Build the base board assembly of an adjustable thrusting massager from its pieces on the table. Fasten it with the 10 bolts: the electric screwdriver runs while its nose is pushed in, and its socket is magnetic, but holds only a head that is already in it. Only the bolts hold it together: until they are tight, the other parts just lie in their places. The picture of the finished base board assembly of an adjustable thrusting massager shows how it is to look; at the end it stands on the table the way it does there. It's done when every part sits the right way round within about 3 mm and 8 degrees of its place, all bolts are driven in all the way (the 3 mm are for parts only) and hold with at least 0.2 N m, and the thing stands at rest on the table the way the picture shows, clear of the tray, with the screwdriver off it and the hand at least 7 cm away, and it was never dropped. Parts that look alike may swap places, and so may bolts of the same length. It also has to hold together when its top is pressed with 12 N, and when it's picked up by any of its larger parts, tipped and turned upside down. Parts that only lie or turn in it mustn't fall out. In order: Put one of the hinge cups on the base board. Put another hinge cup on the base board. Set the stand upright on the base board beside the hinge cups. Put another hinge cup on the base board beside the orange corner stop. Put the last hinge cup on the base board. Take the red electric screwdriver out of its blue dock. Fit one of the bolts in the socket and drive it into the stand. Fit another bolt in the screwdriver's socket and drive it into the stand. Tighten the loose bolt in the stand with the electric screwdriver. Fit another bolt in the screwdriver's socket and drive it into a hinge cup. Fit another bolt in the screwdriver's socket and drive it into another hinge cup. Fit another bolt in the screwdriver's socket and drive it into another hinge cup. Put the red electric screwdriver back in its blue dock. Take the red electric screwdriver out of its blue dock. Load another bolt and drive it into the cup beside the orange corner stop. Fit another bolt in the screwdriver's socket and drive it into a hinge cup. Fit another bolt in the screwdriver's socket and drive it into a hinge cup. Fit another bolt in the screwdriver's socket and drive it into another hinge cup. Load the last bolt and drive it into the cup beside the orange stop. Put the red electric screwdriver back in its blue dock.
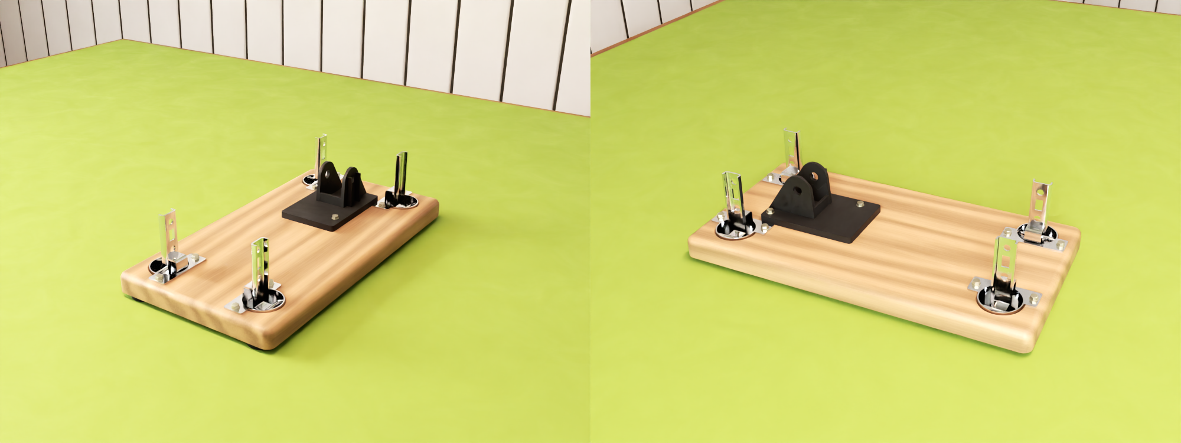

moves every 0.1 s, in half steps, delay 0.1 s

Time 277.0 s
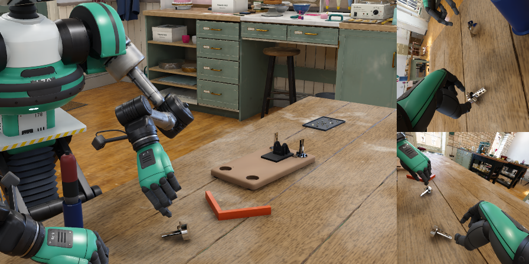C518 R454632455512589544598483508015t515526624i515568626m506544574r490540566l478539559e365573482 L485631516543589516497483599016t515475624i515432625m507457574r490460566l479461560e484608609

L498524504500502500500t500490498i501508498m500500499r500500499l500500498
L500536504t501484496i502515496m500500497r500500497
L501542502500502500500t500502500i500499500m499500501r500500501l500500501
L500540500i499493502l500500501
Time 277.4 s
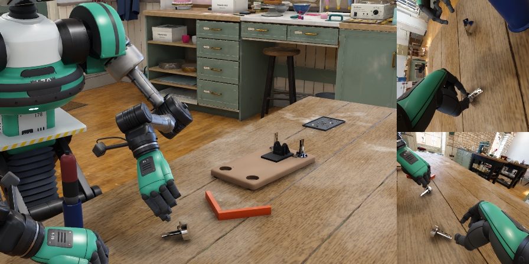C518 R454632455512589544598483508015t515526624i515568626m506544574r490540566l478539559e365573482 L485636516543589516498483599000t516463622i517443623m507457572r490460564l479461558e484609611

L498536501m500500502r500500502l500500501
L500524500
hold
L501502502
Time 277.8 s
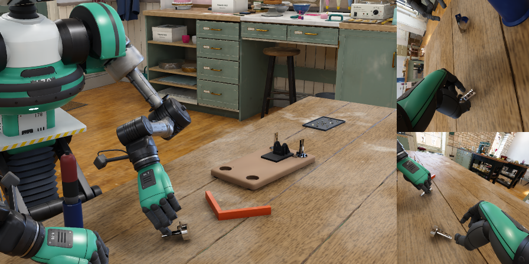C518 R454632455512589544598483508015t515526624i515568626m506544574r490540566l478539559e365573482 L485643516543589516499483599013t515473624i515434625m506457574r490460566l479461559e482610613

L499500503
hold
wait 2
L500502500
L500508500
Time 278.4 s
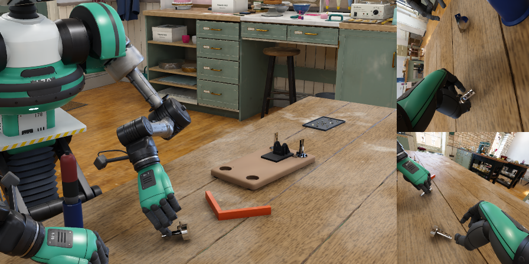C518 R454632455512589544598483508015t515526624i515568626m506544574r490540566l478539559e365573482 L485643516543589516499483599013t515473624i515434625m506457574r490460566l479461559e482610613

L500510500
L499510498
L499508498
L500506500
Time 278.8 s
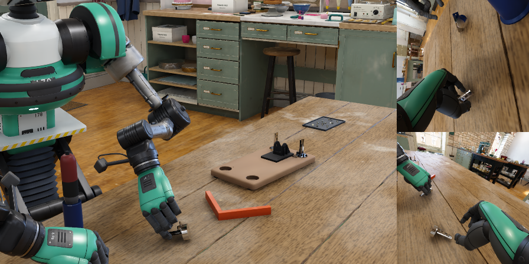C518 R454632455512589544598483508015t515526624i515568626m506544574r490540566l478539559e365573482 L485645516543589516499483599013t515473624i515434625m506457574r490460566l479461559e482611613

L500506500
L502508499
L500506500
L500498500
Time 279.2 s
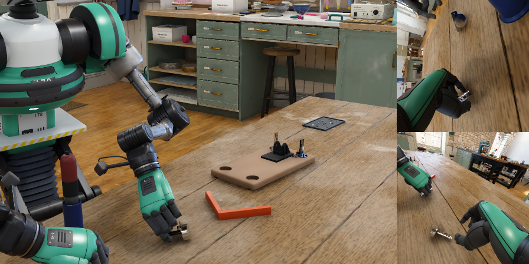C518 R454632455512589544598483508015t515526624i515568626m506544574r490540566l478539559e365573482 L485647516543589515499483599013t515473624i515435625m506457574r490460566l479461559e482611613

L501498502
hold
hold
hold
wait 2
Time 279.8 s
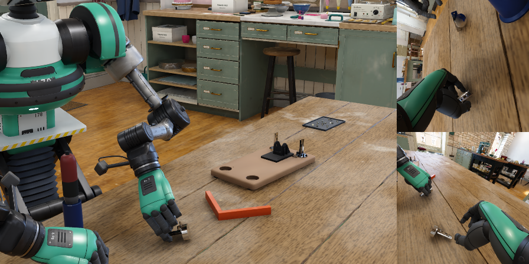C518 R454632455512589544598483508015t515526624i515568626m506544574r490540566l478539559e365573482 L485646516543589516499483599013t515473624i515434625m506457574r490460566l479461559e482611614

Lt500496500i500504500
hold
Lt500496500i500505500
Lt500497500i500505500
Lt500497500i501505500
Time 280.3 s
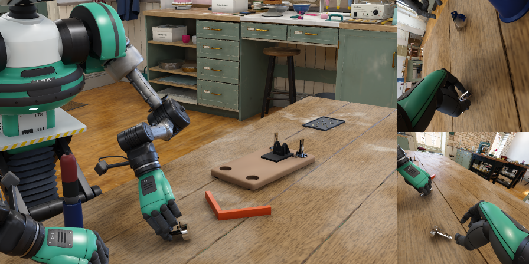C518 R454632455512589544598483508015t515526624i515568626m506544574r490540566l478539559e365573482 L485646516543589516499483599006t515469624i515438625m506457574r490460566l479461559e482611614

Lt500497500i501505500
Lt500497500i501505500
Lt499497500i500505500
Lt499500500i500501499
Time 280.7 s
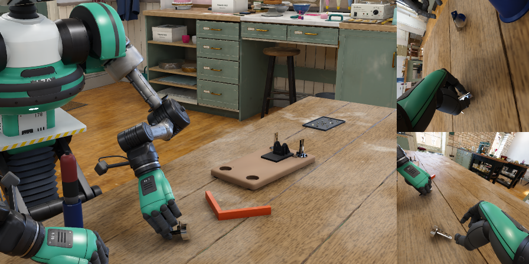C518 R454632455512589544598483508015t515526624i515568626m506544574r490540566l478539559e365573482 L485646516543589516499483599001t515466624i516444626m506457574r490460566l479461559e482611614

Lt500498499i500503498m500500499r500500499l500500499
Lm500500498r500500498l500499498
Lt501496499m500500497r500500497
Li500502500l500500498
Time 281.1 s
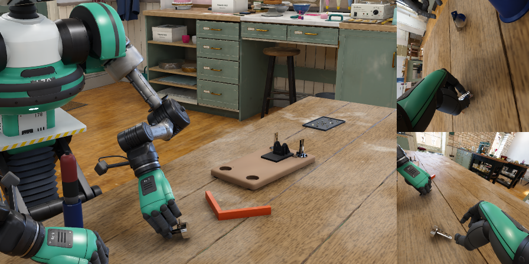C518 R454632455512589544598483508015t515526624i515568626m506544574r490540566l478539559e365573482 L485646516543589516499483599000t515466624i516446625m506457573r490460565l479460558e482611614

Lm500500498r500499498
hold
Li500503499
hold
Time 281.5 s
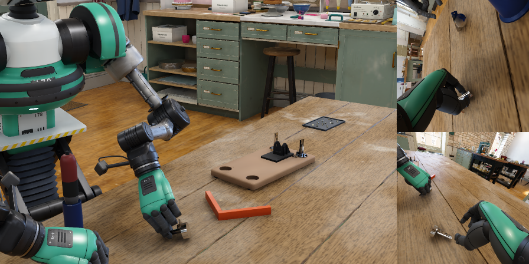C518 R454632455512589544598483508015t515526624i515568626m506544574r490540566l478539559e365573482 L485646516543589516499483599000t515465624i516445625m507457570r490459562l479461557e482611614

hold
hold
L500494500498500504500
L501486502497502511500
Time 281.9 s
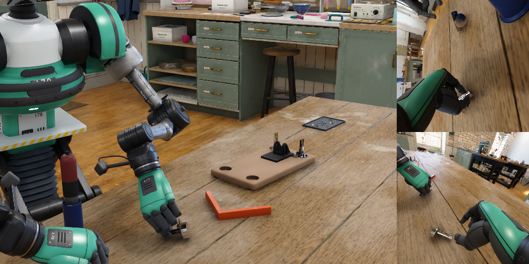C518 R454632455512589544598483508015t515526624i515568626m506544574r490540566l478539559e365573482 L485646516543589516499483599000t515465624i516446625m507457570r490459562l479461557e482611614

L508478502495502516500
L515474503492502518500
L520474503492502518500
L523478501494502517500t499498500
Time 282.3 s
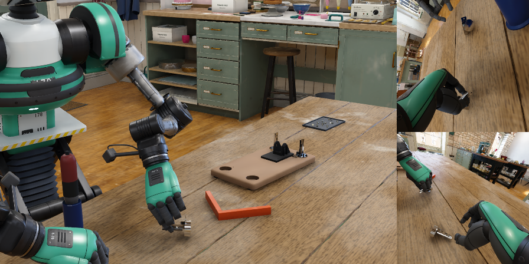C518 R454632455512589544598483508015t515526624i515568626m506544574r490540566l478539559e365573482 L487642516532594511502488599000t516464624i516447625m507457570r490459562l479461557e483610616

L527480499494502517500i500501500
L530484499494500517500
L530488499495500519500i500502500
L530492499495502519500t500499500
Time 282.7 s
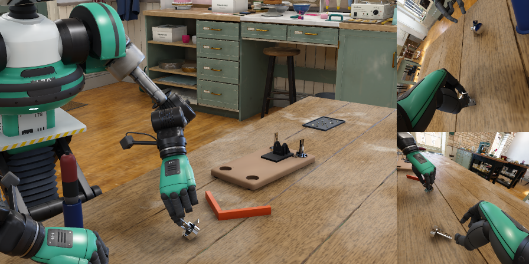C518 R454632455512589544598483508015t515526624i515568626m506544574r490540566l478539559e365573482 L492639516520598507504492600000t515463624i516447625m507457570r490459562l479461557e486608618

L532496500494502517500
L534500499492502518500i500502499
L530504499494502517500t500498499
L525506500495502515500
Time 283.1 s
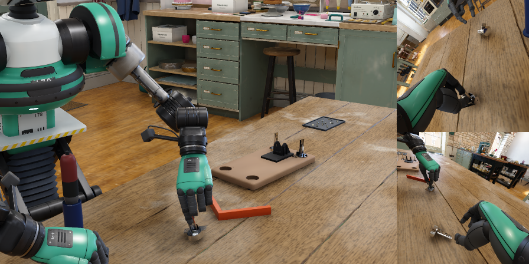C518 R454632455512589544598483508015t515526624i515568626m506544574r490540566l478539559e365573482 L498638515507600502506498600000t515463624i517448625m507457570r490459562l479461557e487607619

L518504499496500509500i500501500
Lt501498500
hold
hold
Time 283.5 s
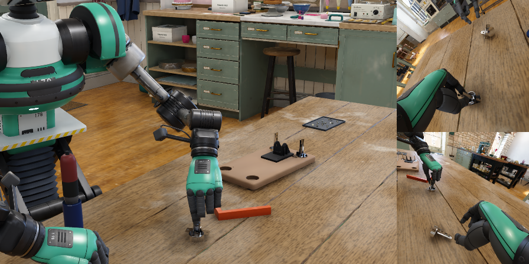C518 R454632455512589544598483508015t515526624i515568626m506544574r490540566l478539559e365573482 L501639515501600500507500600000t515463624i517448625m507457570r490459562l479461557e488606619

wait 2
Lt500497499i500503499
Lt501495498i501505498m500500498r500500499l500499499
L500496500t501494498m500500497r500500497l501499498
L500494500i501504499
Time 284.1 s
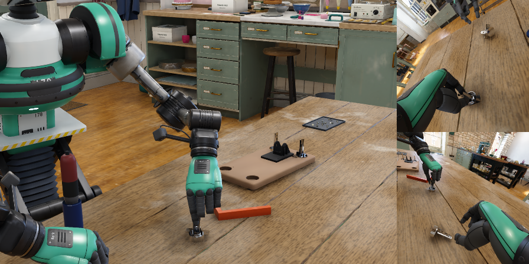C518 R454632455512589544598483508015t515526624i515568626m506544574r490540566l478539559e365573482 L501639515501600500507500600000t515462624i517449625m507457569r490459562l479460556e488606619

L500490500m500499498r500499498l500499498
L501478502m500499498r500499498
L501464502i500505498
L500452500l500500499
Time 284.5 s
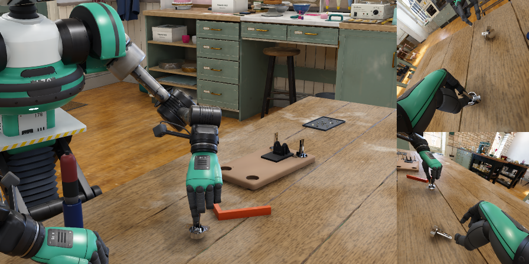C518 R454632455512589544598483508015t515526624i515568626m506544574r490540566l478539559e365573482 L501635515501600500507500600000t515462624i517449625m507456566r490458559l479459553e488606619

L498446501
L501450502
L501460502
L500476500
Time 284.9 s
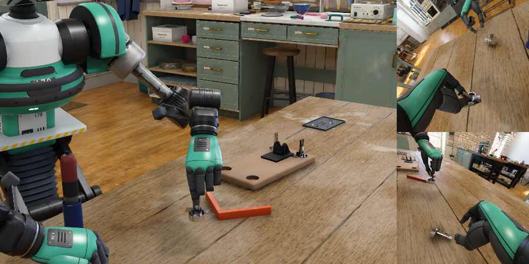C518 R454632455512589544598483508015t515526624i515568626m506544574r490540566l478539559e365573482 L501625515501600500507500600000t515462624i517449625m507456566r490458558l478459553e491603618

hold
L498498501
hold
hold
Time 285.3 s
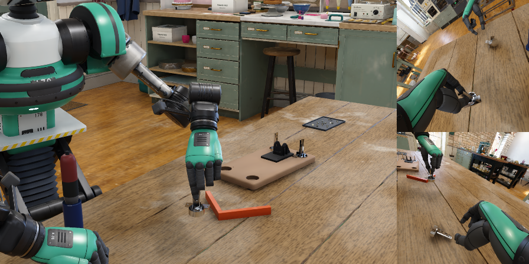C518 R454632455512589544598483508015t515526624i515568626m506544574r490540566l478539559e365573482 L501623515501600500507500600000t515462624i517449625m507456566r490458558l478459553e491602617

hold
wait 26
R498502505i500499500
R496508518500498500500
R494514531t500501500i500498500
